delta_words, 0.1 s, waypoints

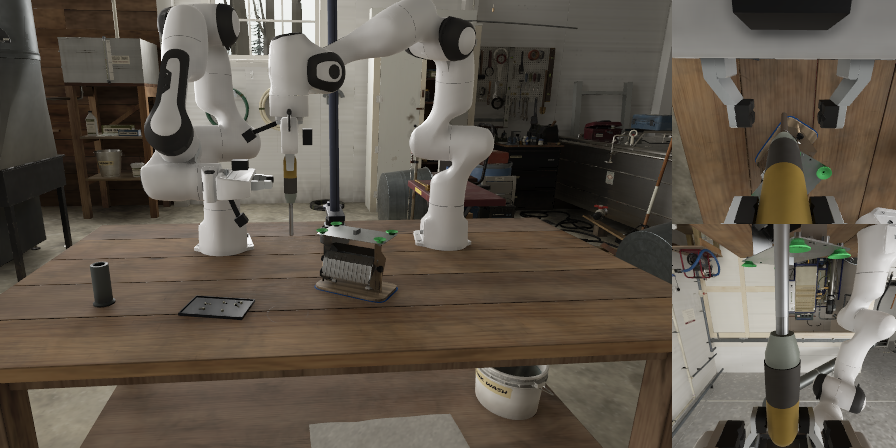R -160 195 1081, 100 1 9, -9 0 100, 50. L -107 152 1084, 0 100 0, -9 0 100, 32. Camera 473, 0 27 96, 100 -1 0

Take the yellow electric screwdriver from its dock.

R right 1 tipaway 0 L up 1 close 31
